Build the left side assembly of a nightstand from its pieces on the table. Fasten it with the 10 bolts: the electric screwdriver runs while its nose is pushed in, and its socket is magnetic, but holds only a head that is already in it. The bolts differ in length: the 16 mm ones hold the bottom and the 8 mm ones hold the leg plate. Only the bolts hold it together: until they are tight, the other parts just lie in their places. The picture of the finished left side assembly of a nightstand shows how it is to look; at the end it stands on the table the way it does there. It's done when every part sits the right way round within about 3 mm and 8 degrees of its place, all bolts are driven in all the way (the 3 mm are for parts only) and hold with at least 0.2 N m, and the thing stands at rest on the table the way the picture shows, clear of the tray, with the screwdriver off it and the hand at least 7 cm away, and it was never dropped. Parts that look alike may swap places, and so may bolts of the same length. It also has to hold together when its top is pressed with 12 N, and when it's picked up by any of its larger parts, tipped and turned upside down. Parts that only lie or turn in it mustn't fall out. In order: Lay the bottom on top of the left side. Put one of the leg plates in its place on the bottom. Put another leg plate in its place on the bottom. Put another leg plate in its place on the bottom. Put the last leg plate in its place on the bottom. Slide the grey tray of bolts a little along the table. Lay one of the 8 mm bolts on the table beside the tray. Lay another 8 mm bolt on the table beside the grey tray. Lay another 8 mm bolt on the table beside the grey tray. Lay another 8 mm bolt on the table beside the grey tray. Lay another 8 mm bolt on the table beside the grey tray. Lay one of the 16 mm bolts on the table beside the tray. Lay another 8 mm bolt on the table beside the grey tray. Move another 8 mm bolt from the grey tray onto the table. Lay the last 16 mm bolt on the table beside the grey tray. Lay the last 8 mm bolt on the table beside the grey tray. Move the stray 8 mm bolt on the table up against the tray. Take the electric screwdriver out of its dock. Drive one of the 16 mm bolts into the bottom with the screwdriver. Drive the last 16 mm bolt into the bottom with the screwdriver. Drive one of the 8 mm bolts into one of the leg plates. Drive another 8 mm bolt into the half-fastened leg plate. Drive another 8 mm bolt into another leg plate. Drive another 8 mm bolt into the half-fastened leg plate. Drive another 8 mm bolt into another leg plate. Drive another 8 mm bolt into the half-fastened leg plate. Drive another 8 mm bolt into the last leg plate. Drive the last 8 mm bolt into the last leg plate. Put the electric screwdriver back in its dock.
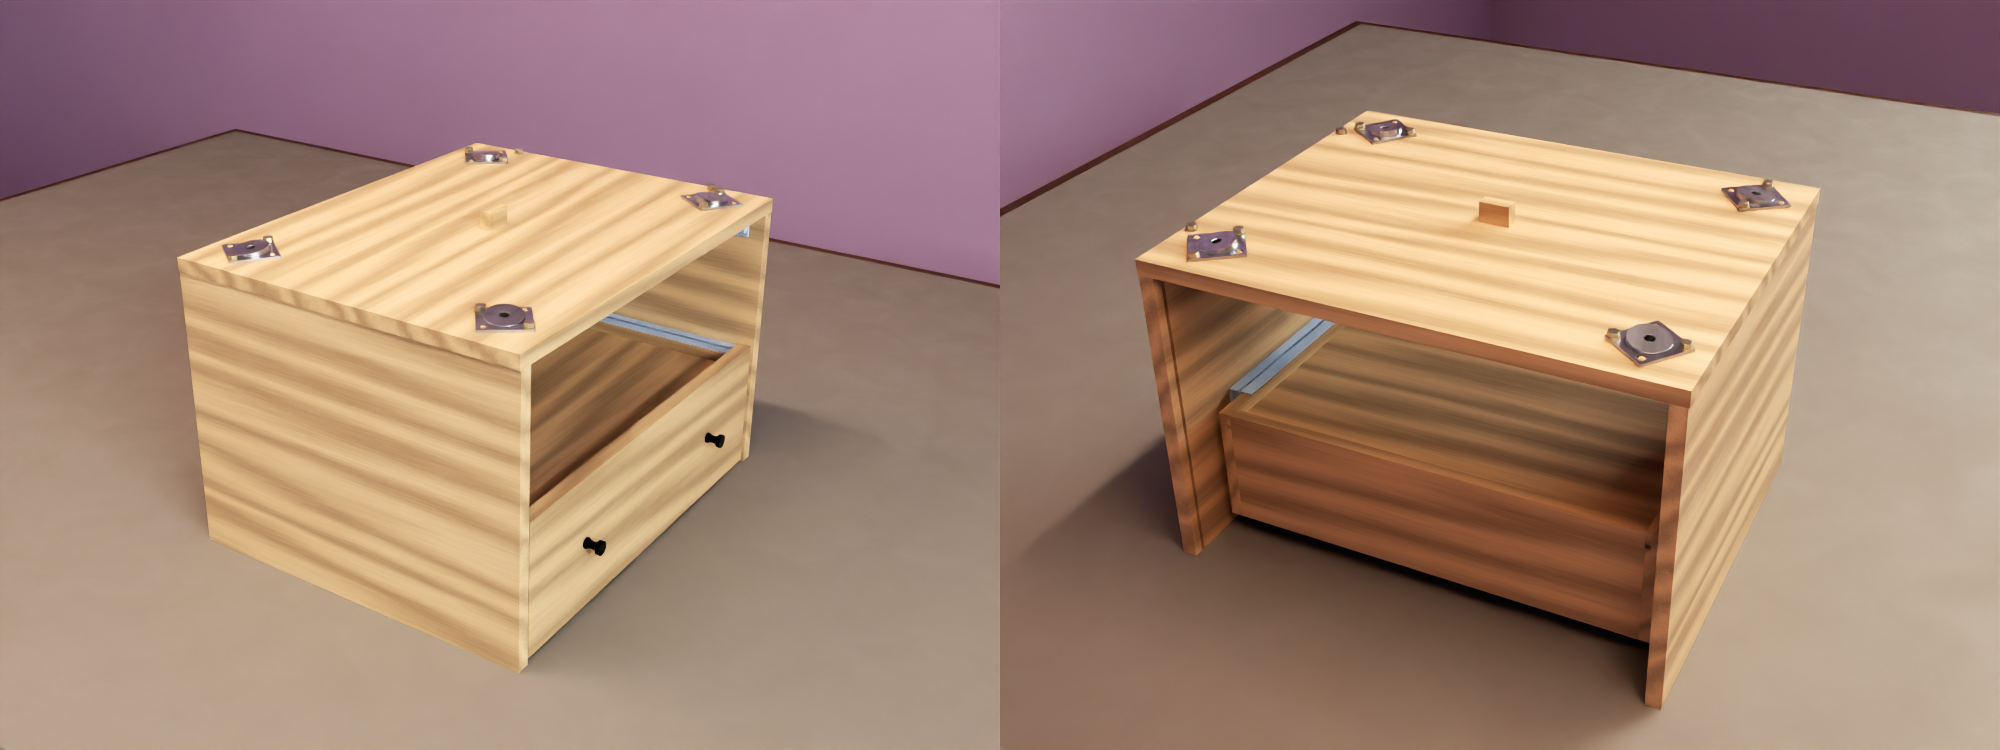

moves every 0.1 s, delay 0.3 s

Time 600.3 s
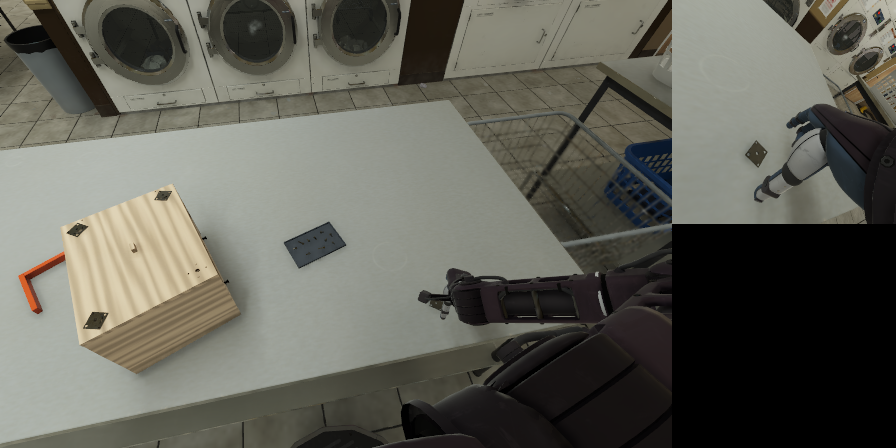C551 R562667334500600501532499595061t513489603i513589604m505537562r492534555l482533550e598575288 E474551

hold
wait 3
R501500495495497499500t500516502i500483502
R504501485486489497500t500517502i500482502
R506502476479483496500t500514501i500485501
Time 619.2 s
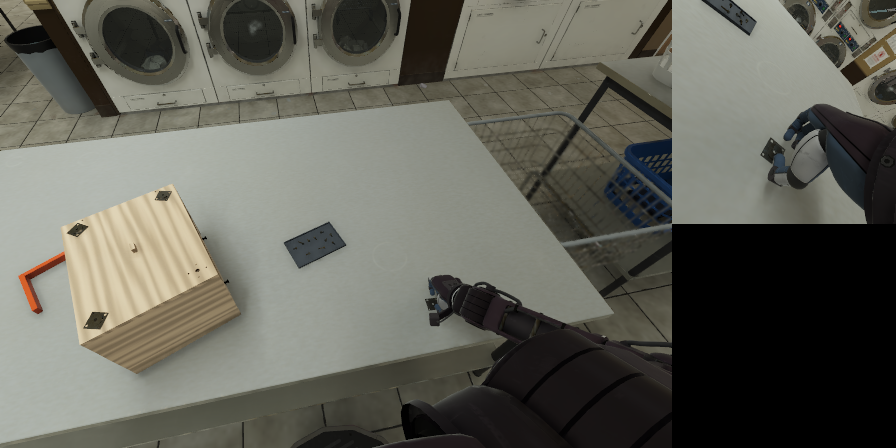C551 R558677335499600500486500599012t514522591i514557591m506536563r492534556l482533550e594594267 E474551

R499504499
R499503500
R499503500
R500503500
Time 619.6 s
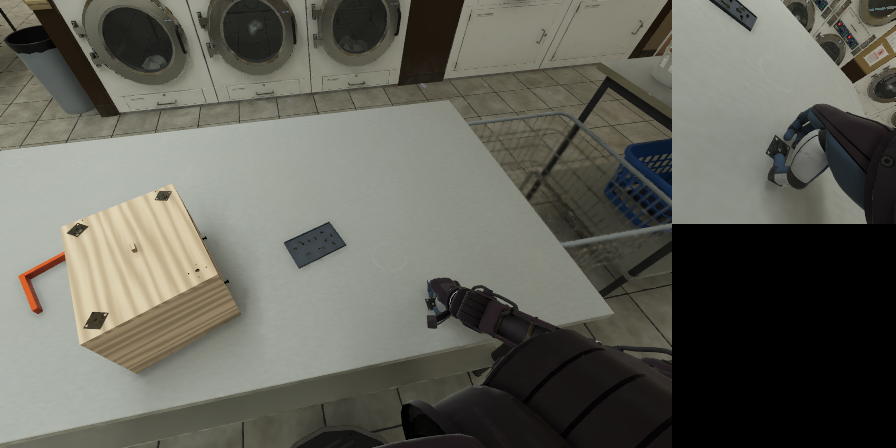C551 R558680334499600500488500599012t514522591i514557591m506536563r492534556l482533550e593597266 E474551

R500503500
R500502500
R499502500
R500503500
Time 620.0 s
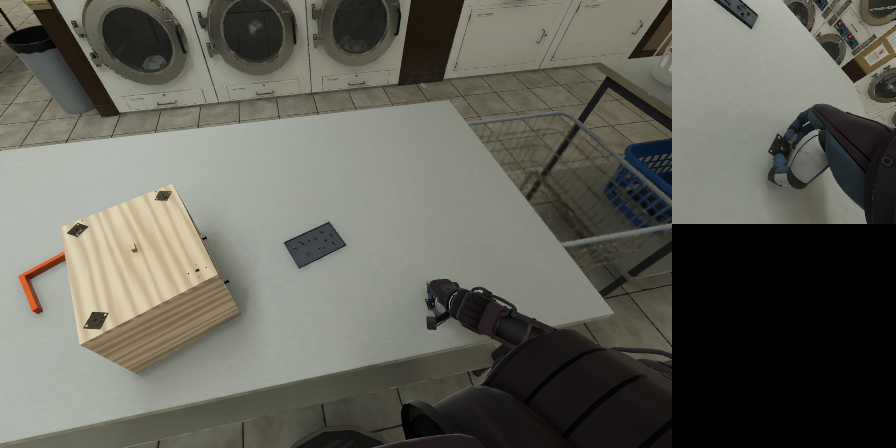C551 R558681334499600500488500599012t514522591i514557591m506536563r492534556l482533550e592598266 E474551

R499500500
hold
Ri499500501
hold
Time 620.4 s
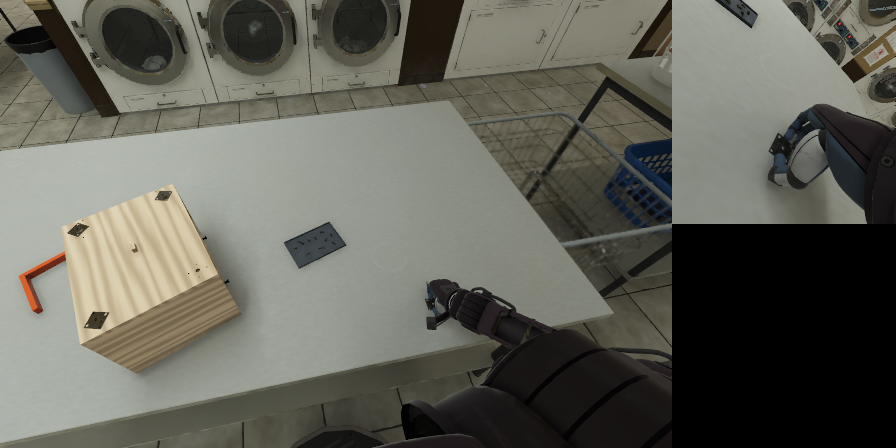C551 R558682335499600500488499599011t514522590i515557591m506536563r492534556l482533550e592598266 E474551

hold
hold
Ri499501501
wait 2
R500502500t500502500i500499501
Rt500503499i500498499m500500499
Rt501506498i501495498m500500498r500500498l500500498
Rt501509497i501492497m500500497l501500498
R499502499t501509497i501491497m500500497r500500497l501500498
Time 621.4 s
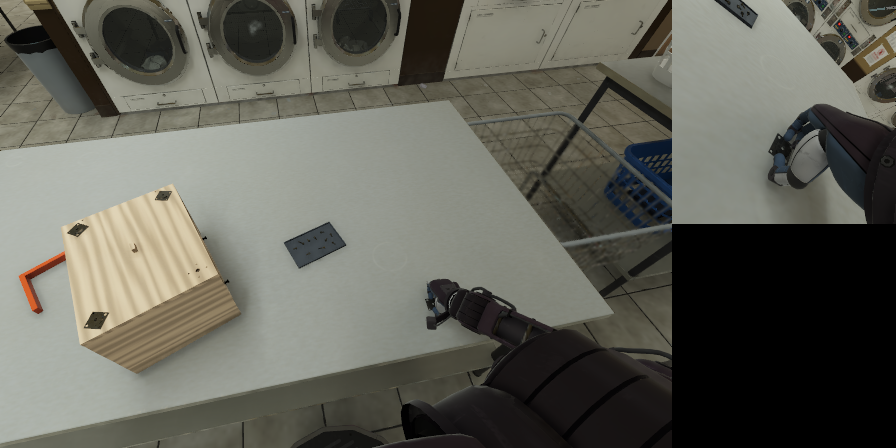C551 R558682335499600501488499599010t514523590i514556591m506536563r492534556l482533550e592598266 E474551

Rm500500497l501500498
Rm500500497r500500498
Rr500500498l500500498
Rm500500497r500500498l500500498
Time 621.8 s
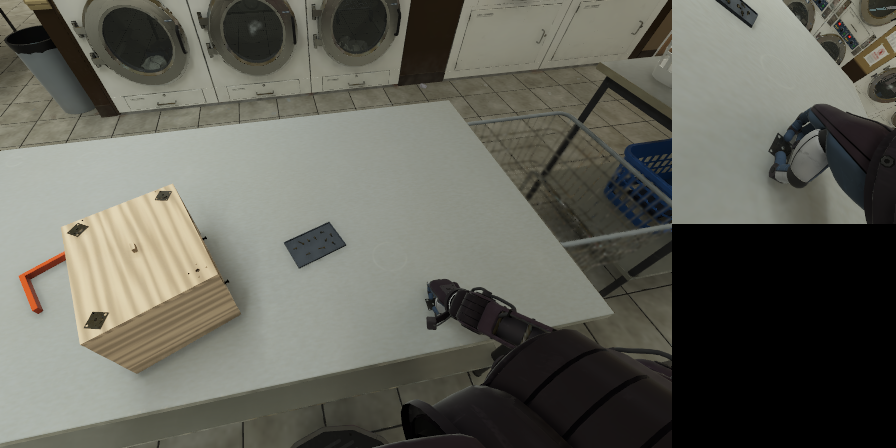C551 R558682335499600501488499599008t514525590i515555591m506536559r492534553l483533548e592598266 E474551

R499503499r500500498
Rm500500497r500500498l500501498
Rr500500498
Rm500501498r500501498
Rl500501499
R499502499m500501499
Rr500501499l500501499
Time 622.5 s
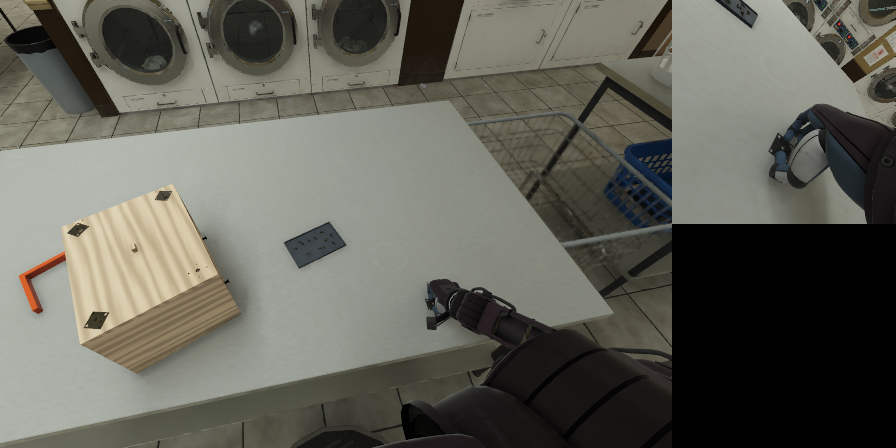C551 R558682335499600501488499599008t514525590i515555591m506536554r492533549l482534544e592598266 E474551

hold
hold
Rr499501499
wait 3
Re489515484
hold
R499499499t501509496i502491496
R499495500
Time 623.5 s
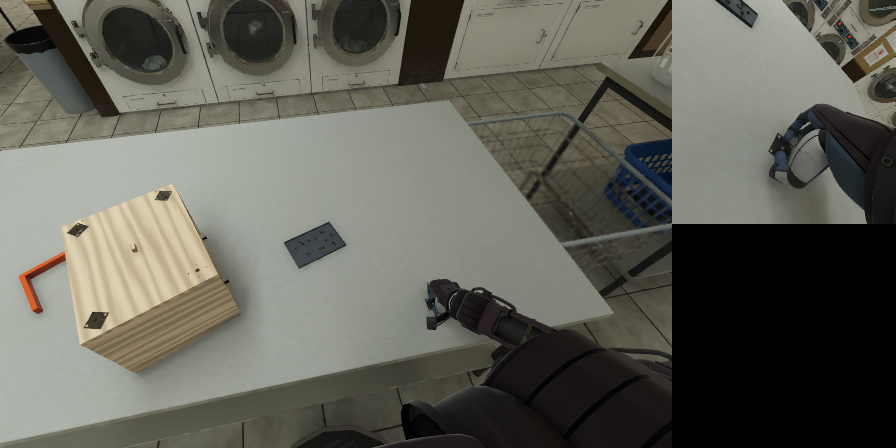C551 R558682335499600500488499599008t514525590i515555591m506538552r491536547l482535543e592598266 E474551

R499491500
R499490500
hold
hold
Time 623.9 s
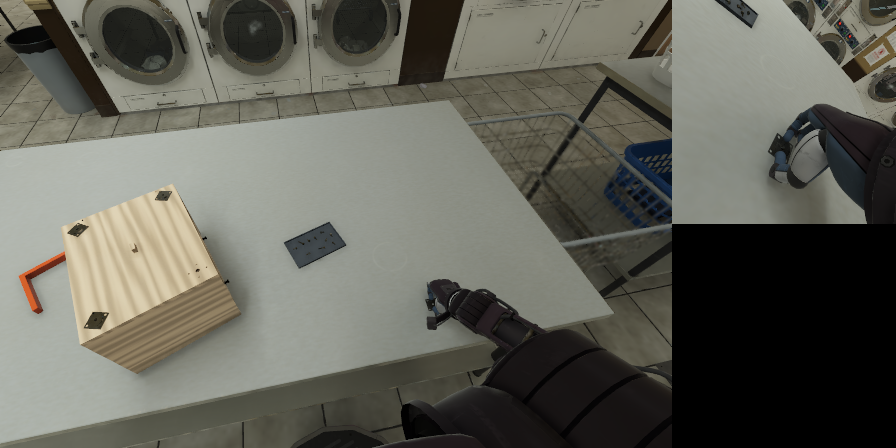C551 R558681334499600500488500599008t514525590i515554591m506538552r491536547l482535543e590601262 E474551

hold
hold
hold
hold
hold
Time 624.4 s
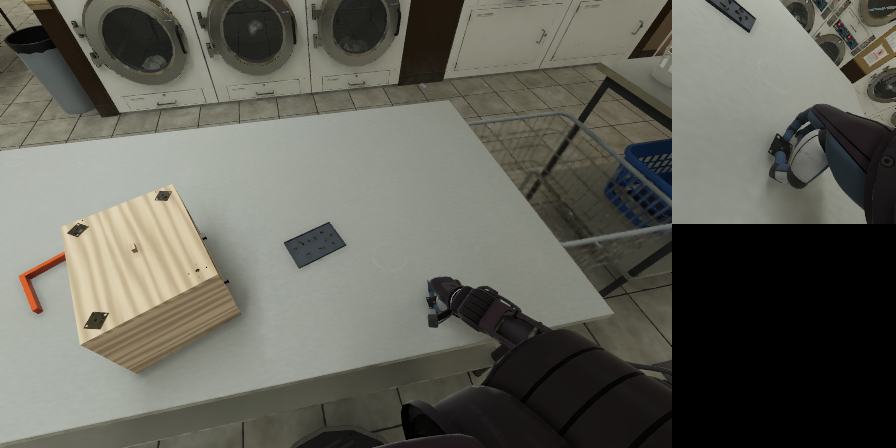C551 R558679334499600500488500599008t514525590i515554591m506538552r491536547l482535543e591600261 E474551

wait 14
R494494501503502503500
R488486504508504508500t502509496
R483481505512505511500
R481480505514505512500
R481480505514505513500
R481480505513505513500
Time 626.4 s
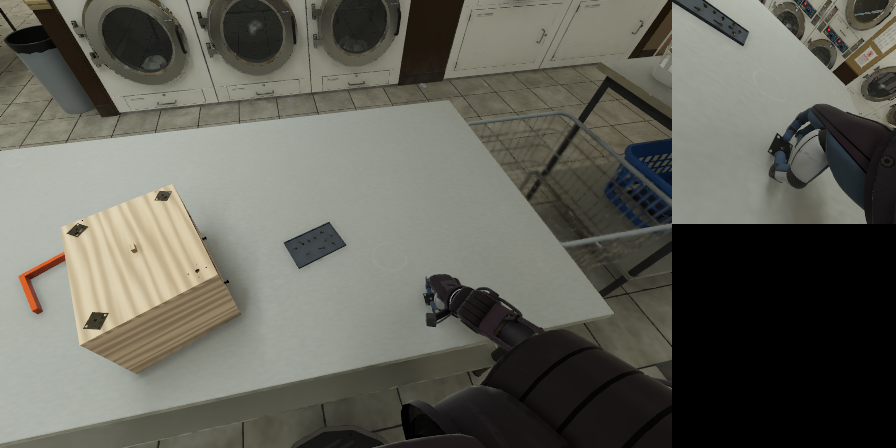C551 R555675336492599508492492599008t515525590i515554591m506538552r491536547l482535543e590601258 E474551

R478479505514503511500t500509496
R474476505514500508500
R469473505515496504500
R466472505515492500500
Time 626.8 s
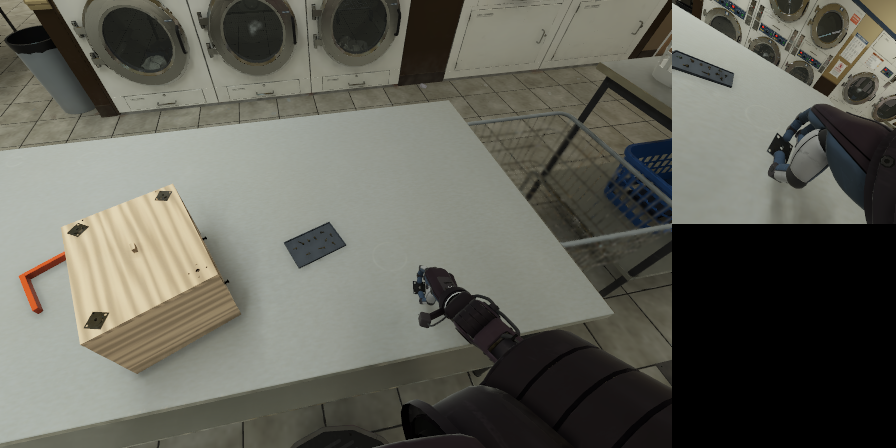C551 R546666339475593528502472596008t515525590i515554591m506538552r491536547l482535543e584607248 E474551

R465473504515490498500
R466474502514488497500
R469477501511487496500
R473482500506485493500t501511495i501490496
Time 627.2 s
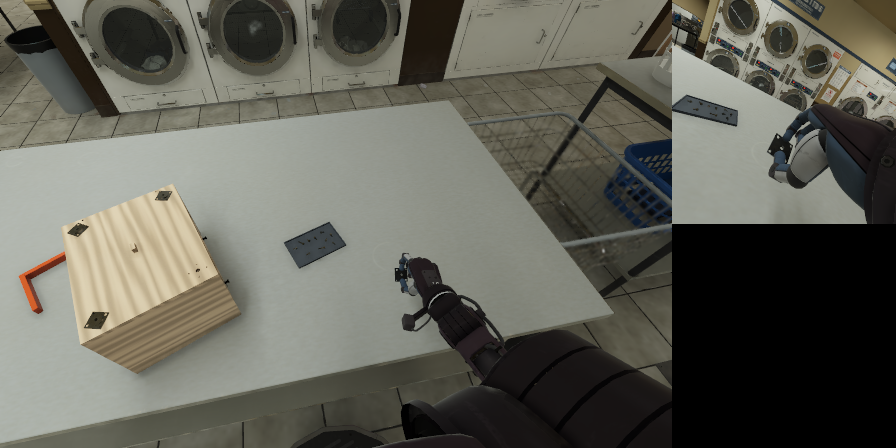C551 R533654341469584544496452588008t515525591i515554591m506538552r491536547l482535543e576612243 E474551

R476485500503484491500
R479487499501483491500
R480488499501483491500
R480488499501483491500
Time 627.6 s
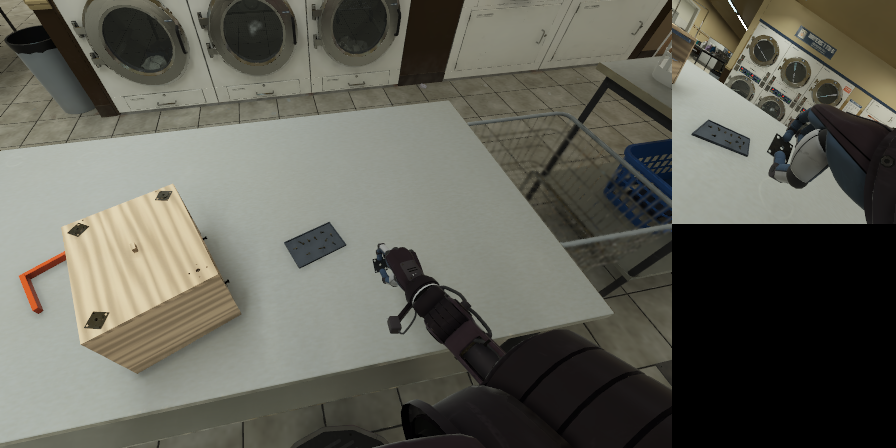C551 R521645342466580549475442578008t515525591i515554591m506538552r491536547l482535543e577612246 E474551

R480488499502484491500
R480487499502484491500
R480488499501483490500
R481489499501483490500
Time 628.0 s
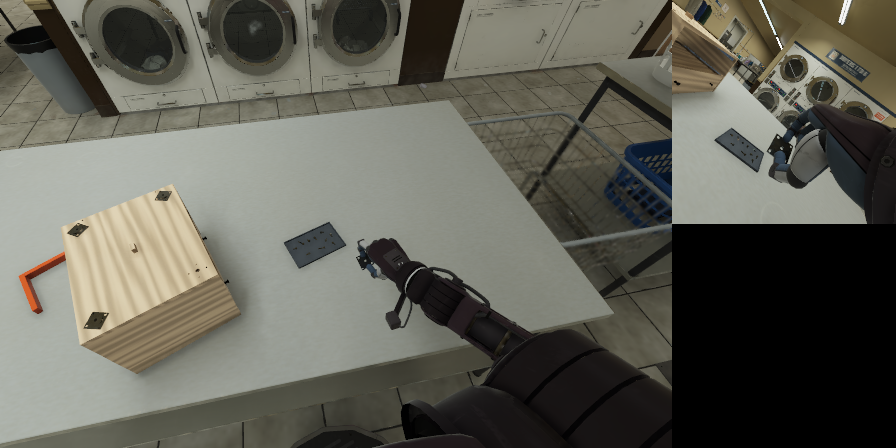C551 R513640341466584542450446568008t515525591i515554592m506538552r491536547l482535543e587604260 E474551

R482490499501483491500
R482489498501483492500
R483490498501483492500
R484491498500482493500
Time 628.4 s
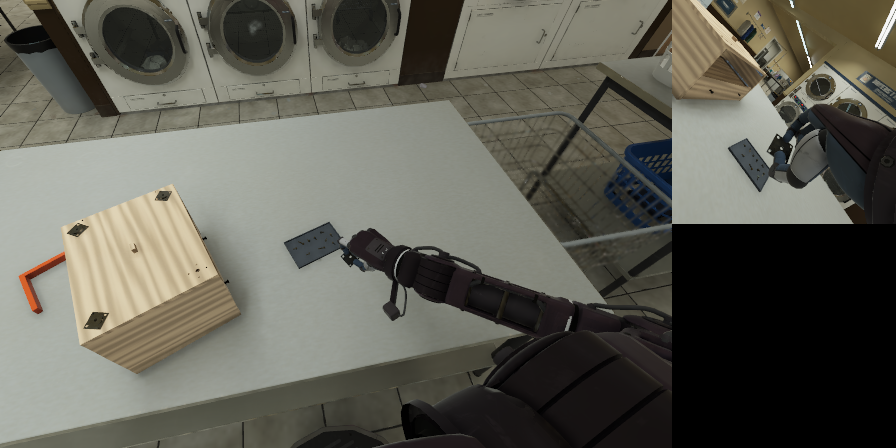C551 R505636340469588537429453552008t515525591i515554592m506538552r491536547l482535543e592594277 E474551

R485492498499482494500
R486492499499482494500t501510495
R487492499499482494500
R487492498499482494500t500509496i501492496
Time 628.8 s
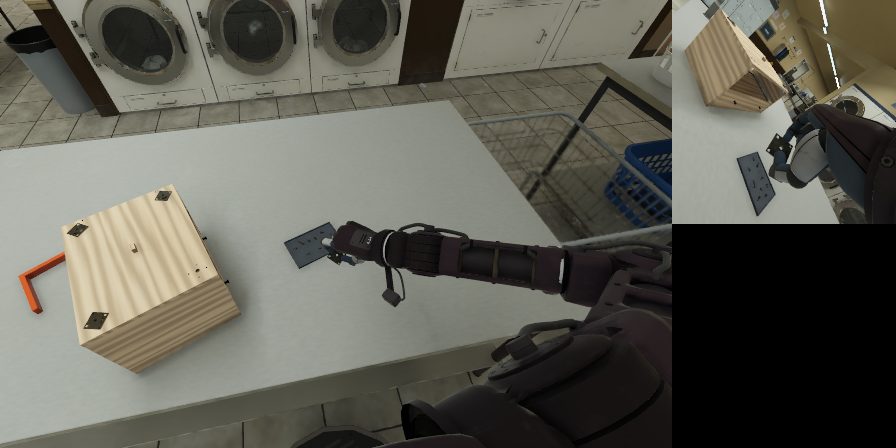C551 R499632339470591530413461531008t515525591i515554591m506538552r491536547l482535543e591582294 E474551

R487493498499482494500t500504500i500497500e484473527
R500500499500502500500t500503500i500497500
Rt501504499i501496499
Rt500506498i501494498
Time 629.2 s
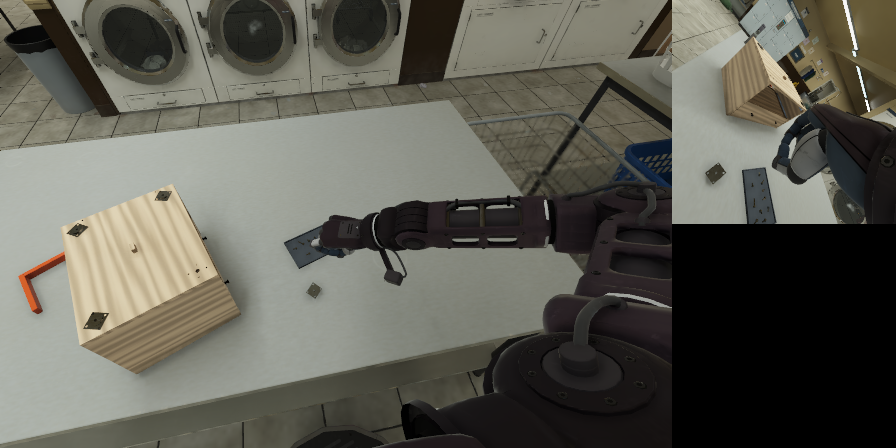C551 R494629338472594521405470508000t515534586i516545588m506538552r491536547l482535543e586569307 E474551

hold
Ri501494497
Rt501507497i502493497
hold
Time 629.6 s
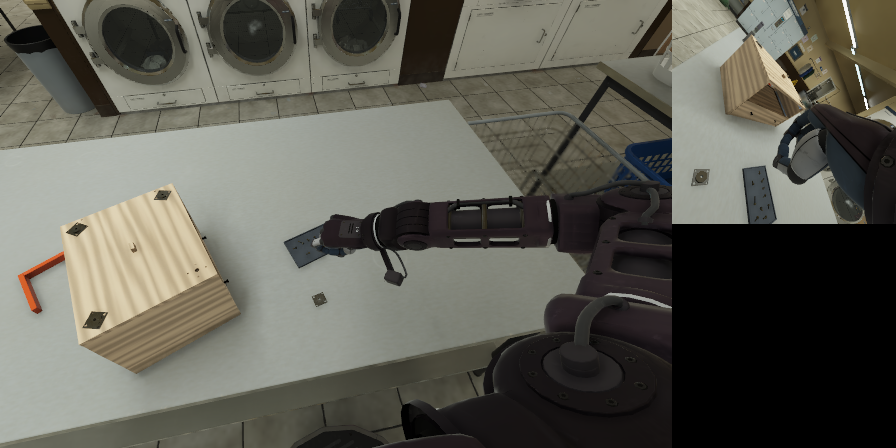C551 R495629338472593523406469513000t515535588i516544590m506538552r491536547l482535543e586569307 E474551

Rt501507496i499493496
Rt501508496i497495497
hold
hold
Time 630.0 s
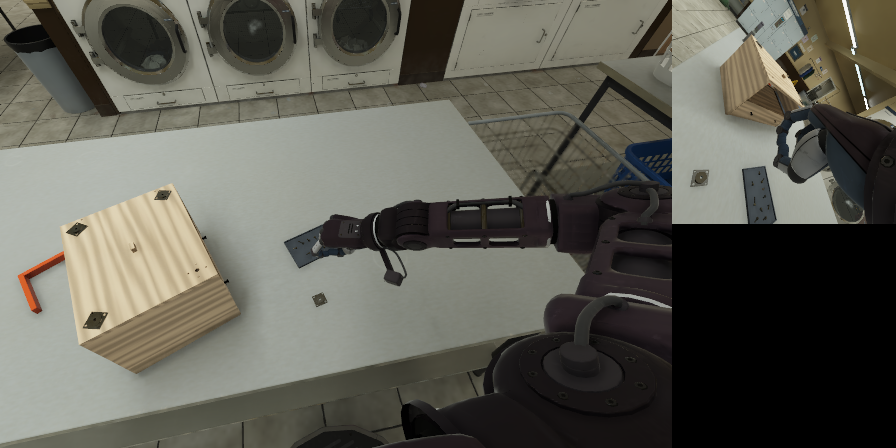C551 R495629338472593523406469512000t515536589i521542590m506538552r491536547l482535543e586569307 E474551

hold
Ri497494497
hold
hold
Rt501509495i497494496
hold
Ri499492495
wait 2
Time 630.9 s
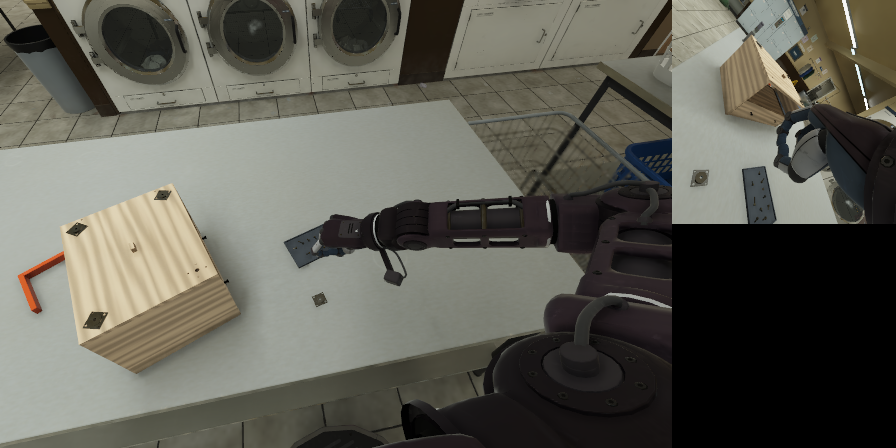C551 R495629338472593523406469512000t514536589i519543591m506538552r491536547l482535543e586569307 E474551

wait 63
R497511499498499498500t503507496i502493496m500500501r500500501l500500501
R494529499495499494500t502503498i501497498m500499504r500499503l500500502
R492541500493500491500t502491501i499508500m500499508r500498507l501498505e479518511
R491544501492500490500t501492502i499508501m500499505r500499505l501498506
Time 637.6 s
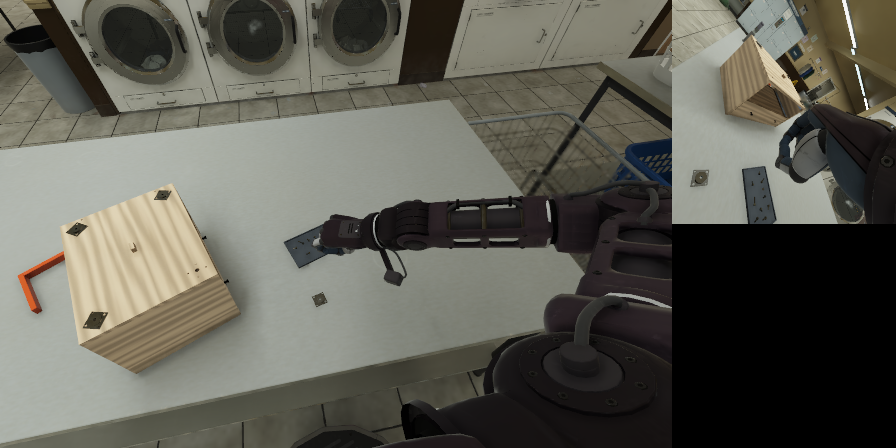C551 R495630338472593523406469512000t513536589i516543591m506538552r491536547l482535543e586569307 E474551

R491544501492499490500t500488502i498512501m500500503
R491543501492499490500t500493501i499506501m500500502r500500502l500499502
R491543500492500490500t500490501i499509500m500500503l500500501
R491542500493500490500r500500502
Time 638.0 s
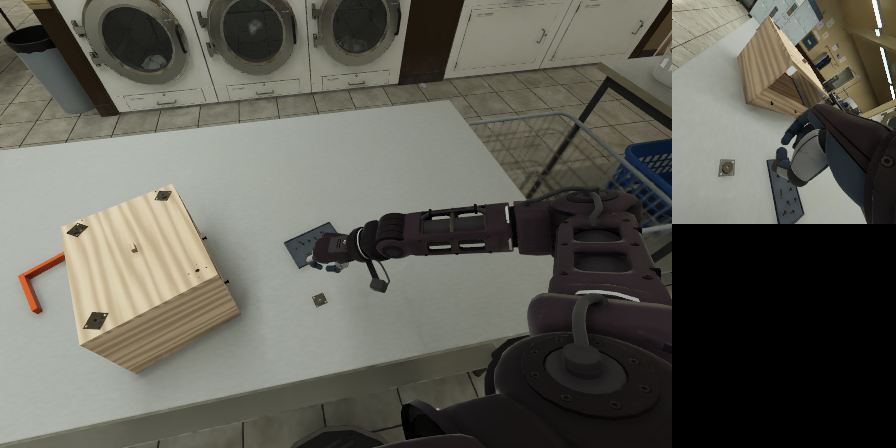C551 R492647338484598512403482514001t514529591i515550591m506536559r491534553l482533548e578575311 E474551

R494531500495500492500
R497514500t500498499
hold
R500499499500500500500
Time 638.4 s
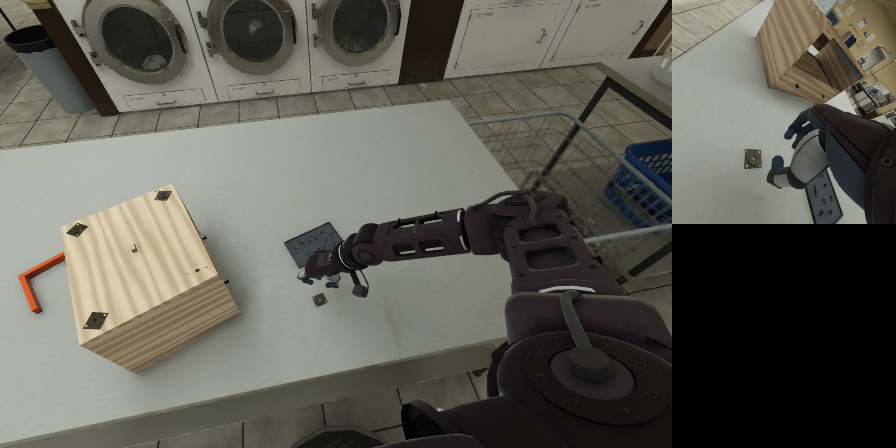C551 R489665338498600501401498514017t514519592i514560592m506536562r491534555l482533550e565582317 E474551

hold
hold
hold
hold
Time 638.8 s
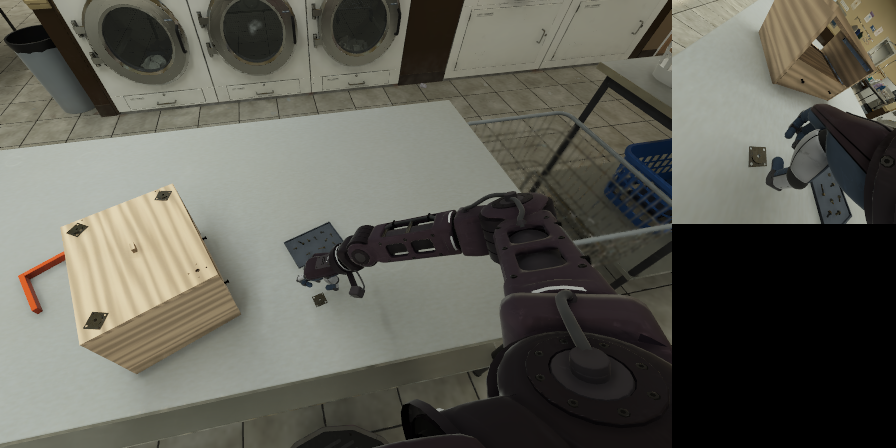C551 R489667338499600499401499515018t514518591i514561592m506536562r491534555l482533550e561583317 E474551

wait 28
R499500499500502500500t500502500i500499500
R499503498500512500500t500506498i501494498m500500499r500500499l500500499e507514488
R500505498500522500500t501513496i502488495m500500497r500500497l500500498
R502506499500529500500t502516494i503485493
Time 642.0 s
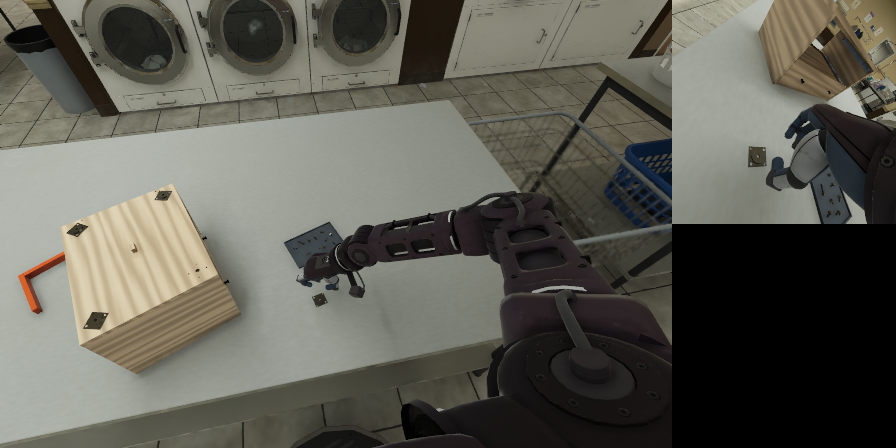C551 R489667338499600500401499515018t514518591i514561592m506536562r491534555l482533550e562583317 E474551

R501507500500531500500t501515494i502487494m500500497r500500498l501500498
R501508500501532500500t499493503i498507504m500500502r500500502l500500502
R501507499501532499500i498511506m500500504r500500502l500500502
R501507499501532499500i498510505
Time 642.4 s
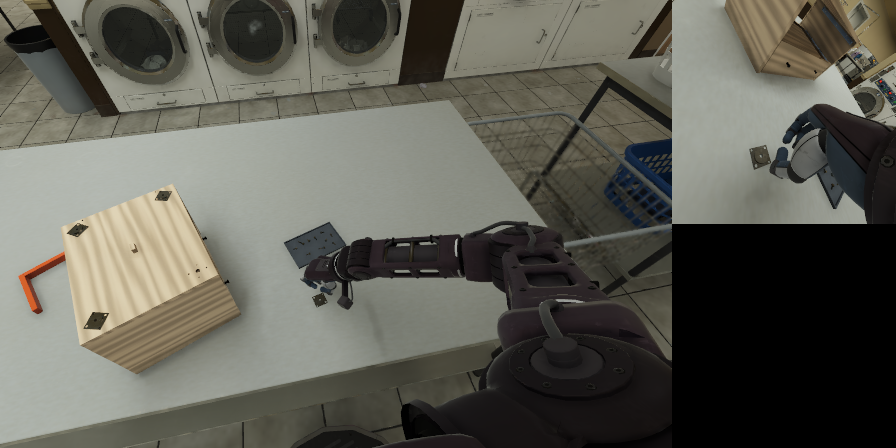C551 R489669338499600499411500545000t515532586i516547586m506536559r491534553l482533548e565592310 E474551

R501507499501531500500r500500501
R501510498501524500500t500498501
R501512498500516500500
R500509498500508499500
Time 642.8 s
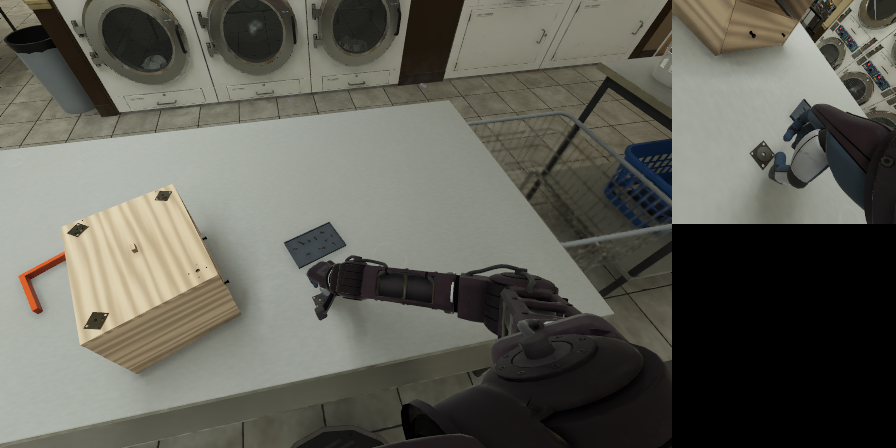C551 R489673338499600500440500580010t514523590i514556591m506536562r491534555l482533550e564604299 E474551

hold
hold
R499500499500500500500
hold
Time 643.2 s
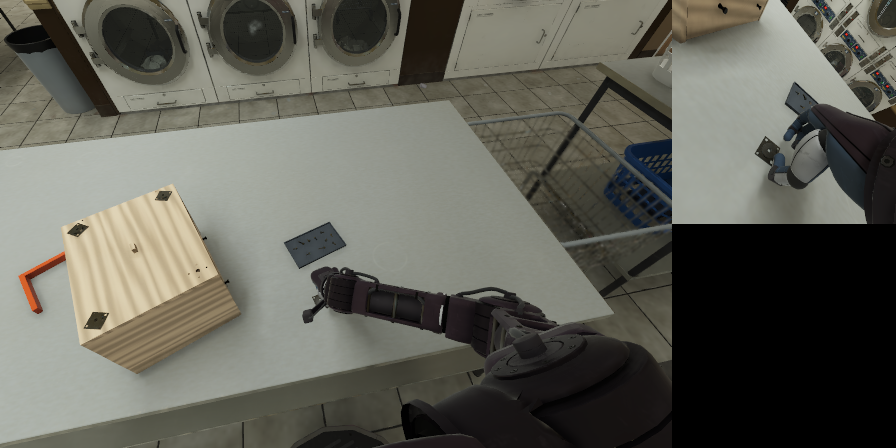C551 R490676338499600500458500591011t514522591i514556592m506536563r491534555l482533550e560610293 E474551

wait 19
R499500499
R498502498
R497504498
R497505497
R496505497
R497505498
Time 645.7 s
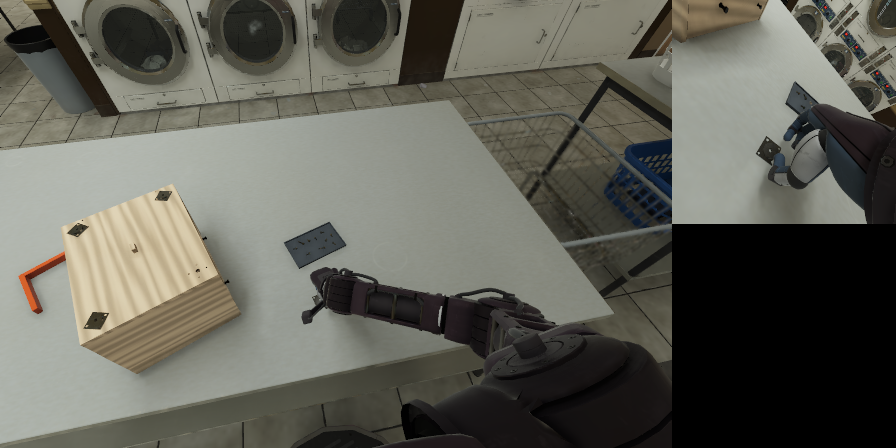C551 R490677338499600500458500591011t514522591i514556592m506536563r491534555l482533550e560611292 E474551

R498506499
R499505499
R499503500
R499503500
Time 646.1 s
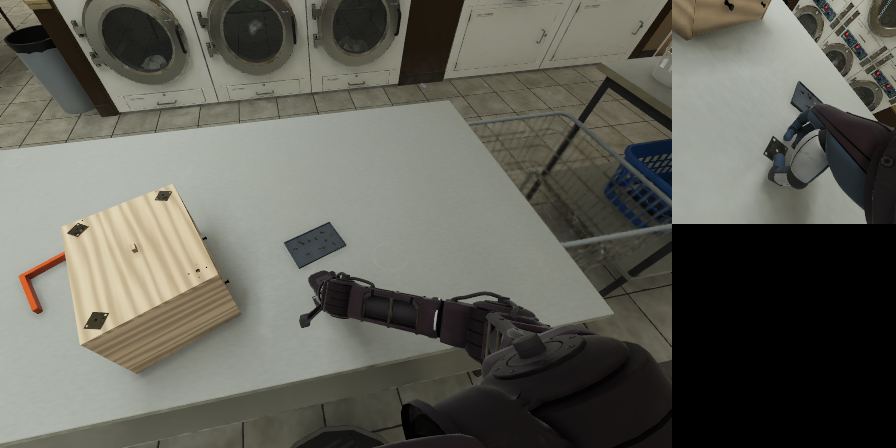C551 R488679337499600500458500591011t514522591i514556592m506536563r491534555l482533550e558612292 E474551

hold
R499502499
R499502499
R499502499
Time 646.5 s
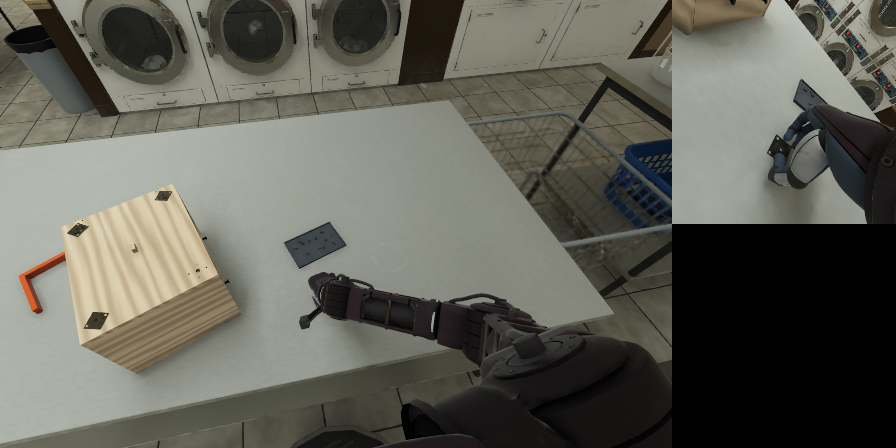C551 R488681337499600500458500591011t514522591i514556592m506536563r491534555l482533550e557612291 E474551

R499502499
R499503499
R499500500
Ri500501501
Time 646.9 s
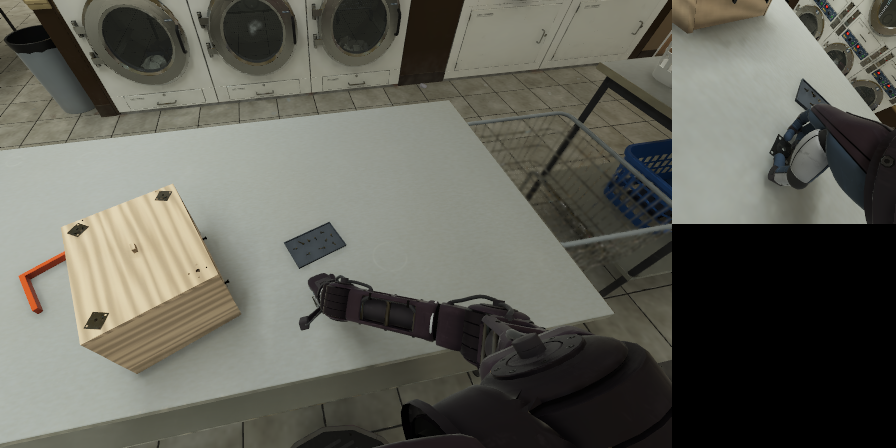C551 R488682337499600500458500591011t514522591i514556591m506536563r491534555l482533550e557613291 E474551

hold
R500500499
hold
hold
